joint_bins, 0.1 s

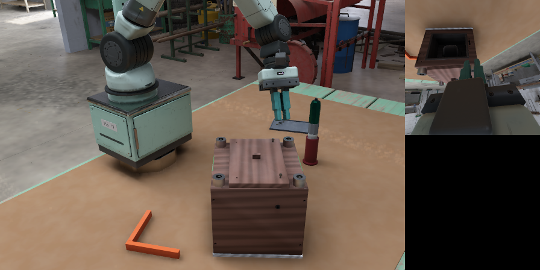R joints -9 32 26 119 -66 45 -54, 440 107 232, 36 -32 -88, 66 75 0, 11. Camera 890 -694 634, -61 66 -45, 75 66 -4

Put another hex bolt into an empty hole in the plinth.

121 129 129 134 117 124 132 30
